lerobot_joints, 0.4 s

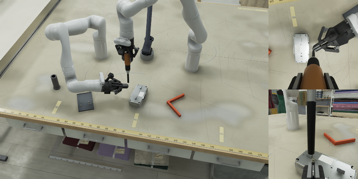R joints -14 67 -21 94 -48 73 -28, 427 -66 103, -41 88 -24, 91 42 0, 2. L joints 44 29 -4 66 2 85 -39, 414 -42 323, 0 0 -100, -15 -99 0, 36. Camera 1592 259 1328, -68 -15 -72, -21 98 -1
{"right_j1.pos": -14.0, "right_j2.pos": 66.9, "right_j3.pos": -20.8, "right_j4.pos": 93.9, "right_j5.pos": -48.2, "right_j6.pos": 72.8, "right_j7.pos": -28.4, "right_grip.pos": 2, "left_j1.pos": 43.8, "left_j2.pos": 28.5, "left_j3.pos": -4.3, "left_j4.pos": 66.0, "left_j5.pos": 1.8, "left_j6.pos": 85.3, "left_j7.pos": -38.8, "left_grip.pos": 42}

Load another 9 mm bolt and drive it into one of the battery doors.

{"right_j1.pos": -14.0, "right_j2.pos": 66.8, "right_j3.pos": -20.9, "right_j4.pos": 94.0, "right_j5.pos": -48.2, "right_j6.pos": 72.8, "right_j7.pos": -28.4, "right_grip.pos": 0, "left_j1.pos": 43.5, "left_j2.pos": 29.2, "left_j3.pos": -4.2, "left_j4.pos": 66.5, "left_j5.pos": 1.8, "left_j6.pos": 84.2, "left_j7.pos": -38.6, "left_grip.pos": 1}
